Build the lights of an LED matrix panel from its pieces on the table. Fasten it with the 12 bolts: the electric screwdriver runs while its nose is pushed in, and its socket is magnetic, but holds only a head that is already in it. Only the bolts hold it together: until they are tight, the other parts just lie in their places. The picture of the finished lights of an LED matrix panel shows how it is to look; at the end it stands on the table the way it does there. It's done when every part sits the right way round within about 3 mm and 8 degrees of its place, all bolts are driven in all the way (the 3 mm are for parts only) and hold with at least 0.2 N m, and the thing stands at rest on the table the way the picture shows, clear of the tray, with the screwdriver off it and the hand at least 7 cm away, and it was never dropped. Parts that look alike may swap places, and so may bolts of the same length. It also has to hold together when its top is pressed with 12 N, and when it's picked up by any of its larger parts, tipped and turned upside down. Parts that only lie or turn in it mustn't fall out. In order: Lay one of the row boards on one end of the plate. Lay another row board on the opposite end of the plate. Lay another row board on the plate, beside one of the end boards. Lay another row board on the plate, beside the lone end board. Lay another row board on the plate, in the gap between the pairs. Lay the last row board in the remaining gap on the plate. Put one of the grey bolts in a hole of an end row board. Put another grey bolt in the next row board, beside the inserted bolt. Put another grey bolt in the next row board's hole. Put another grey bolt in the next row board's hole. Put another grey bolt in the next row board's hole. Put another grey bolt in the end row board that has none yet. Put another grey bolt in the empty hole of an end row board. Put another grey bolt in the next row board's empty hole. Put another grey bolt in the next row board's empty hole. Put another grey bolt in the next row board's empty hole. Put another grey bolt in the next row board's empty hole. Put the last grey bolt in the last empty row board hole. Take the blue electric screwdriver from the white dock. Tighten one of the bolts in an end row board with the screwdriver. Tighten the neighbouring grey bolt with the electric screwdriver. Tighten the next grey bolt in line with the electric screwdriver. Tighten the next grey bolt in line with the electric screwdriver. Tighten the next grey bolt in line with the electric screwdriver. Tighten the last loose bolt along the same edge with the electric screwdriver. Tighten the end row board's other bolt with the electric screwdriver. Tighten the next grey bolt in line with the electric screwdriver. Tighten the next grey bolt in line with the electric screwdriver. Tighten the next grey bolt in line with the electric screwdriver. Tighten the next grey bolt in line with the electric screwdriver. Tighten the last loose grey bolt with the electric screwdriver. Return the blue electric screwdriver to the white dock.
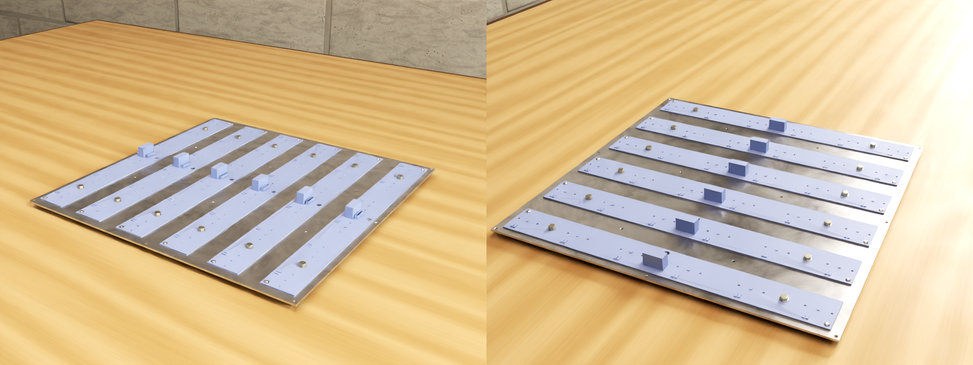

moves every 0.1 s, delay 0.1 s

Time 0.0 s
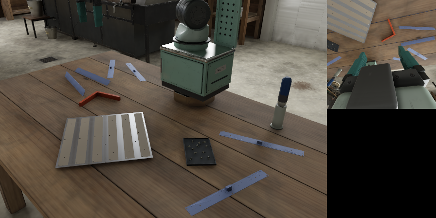C529 R429564532500600500428500570094e500472552

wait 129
R502501498500499500460
R506504494500498500460
R512508486500496500460
R520513476500493500460
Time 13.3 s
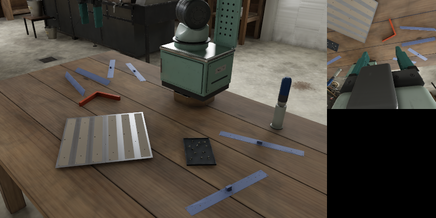C529 R431566529500600500426500568064e501471552

R527518469500491500470
R531522467500490500500
R534523465500489500500
R534522464500489500500
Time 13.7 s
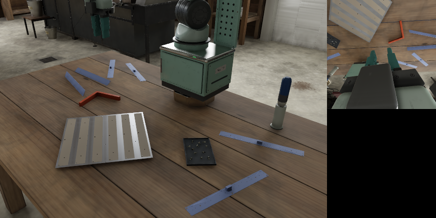C529 R443574516500600500418500558034e503471550

R534521463500489500500
R535522462500489500500
R535523462499489500500
R533522464499489500500
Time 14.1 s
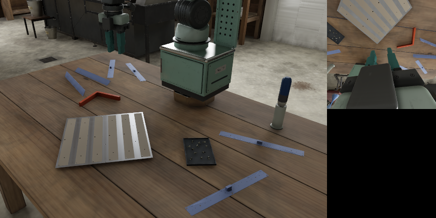C529 R458583500499600500410499543034e503472544

R533521465500488499500
R534521465500489499500
R534521465499489500500
R534521464499489500500
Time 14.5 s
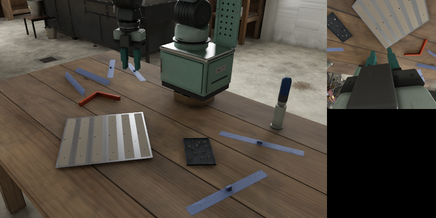C529 R474594482500600500403500525034e501476531

R534521463500489500500
R534521462500489500500
R535521462500489500500
R534521463499489500500
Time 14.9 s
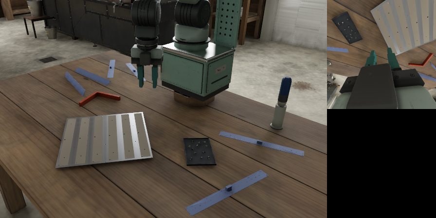C529 R487602468500600500401500511034e501481521

R534522463499489500500
R533522463500489500500
R533522463500489500500
R535523463499489500500
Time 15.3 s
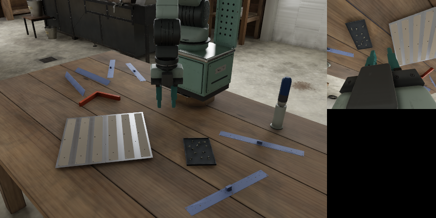C529 R504613449500600500400500492034e505492502

R536524463499489500500
R534523464500489500500
R533522465500489500500
R535522464499489500500
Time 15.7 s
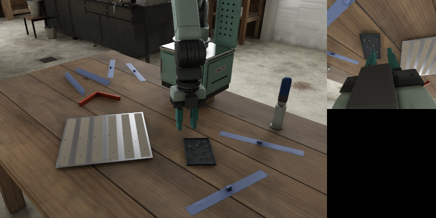C529 R517622435500600501403500477034e509501491

R534522463499489500500
R532521463500489500500
R532522463500489499500
R532522466499489499500
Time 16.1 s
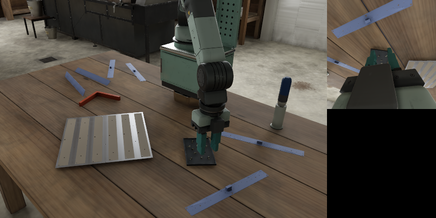C529 R532632419500600501408500461034e517517480

R529522470499490500500
R524520475499492500500
R515516484499495500500
R508513493
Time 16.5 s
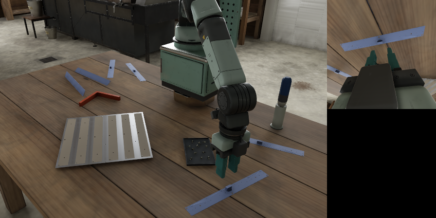C529 R543641407500600500414500449034e524534472

R502509498
hold
hold
hold
hold
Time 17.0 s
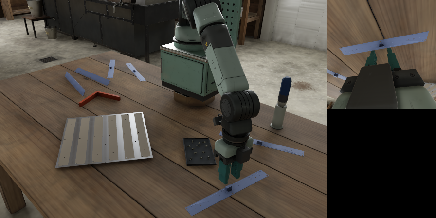C529 R544644406500600500415500448034e526539471

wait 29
R500501500
R500506499
R500512498
R501516499
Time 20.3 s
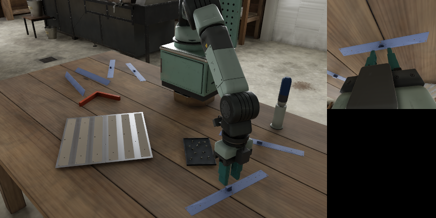C529 R544645406500600500415500448034e526540471

R501517499
R500514499
R500511500
hold
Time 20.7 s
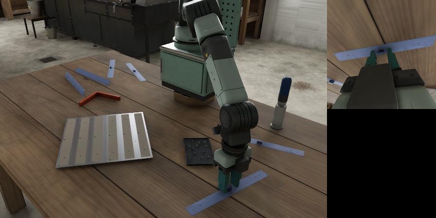C529 R545652405500600500415500448034e527545470

R500502500
hold
R500500500500500500466
hold
hold
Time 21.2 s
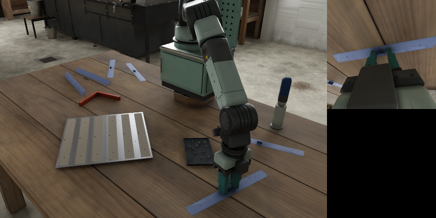C529 R545653405500600500415500448034e527547470

hold
hold
hold
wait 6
R500497500
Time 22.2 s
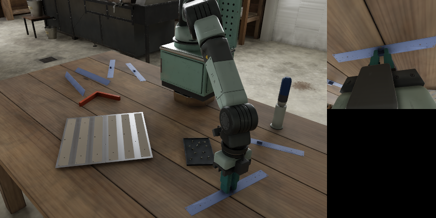C529 R545653405500600500415500448017e527547470

R500491500
R498483502500502500500
R493474507500505500500
R486473513500510500500
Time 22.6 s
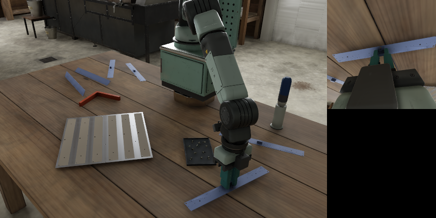C529 R544648406500600499413500450017e527543470

R481482520501515500500
R478491524501518500500
R479495523500518500500
R478497523500518500500
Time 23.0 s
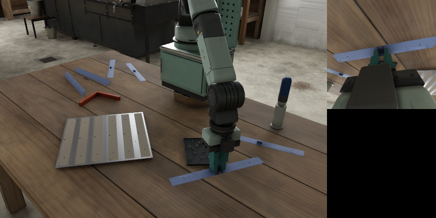C529 R536641415500600500404500471017e522529474

R477498524501519500500
R478499524501519500500
R479500523500518500500
R479501523500518500500
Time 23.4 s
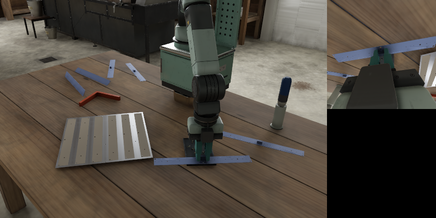C529 R526640425500600500400500499017e519520478

R479500523500518500500
R478500524500518500500
R478500524501518500500
R478500524501518500500
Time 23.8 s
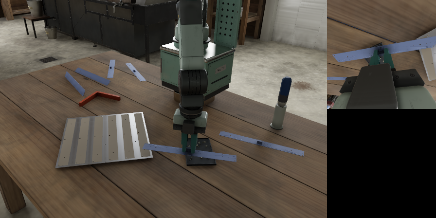C529 R516640437500600500405500530017e515513482

R478500524500518500500
R478500523500518500500
R478500524500519500500
R479500524500519500500
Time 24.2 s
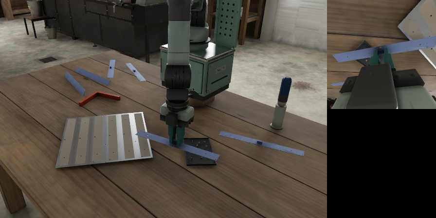C529 R507640446500600500415500552017e512510484

R478499524501518500500
R478499524501518500500
R478498523500518500500
R479499523500518500500
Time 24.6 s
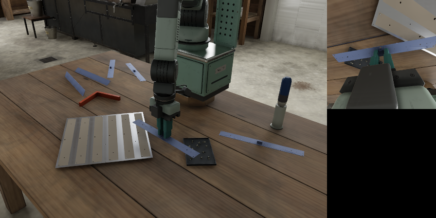C529 R498640456500600500432500574017e507507488

R479500524500518500500
R478500525500519500500
R479500524500518500500
R478501524501518500500
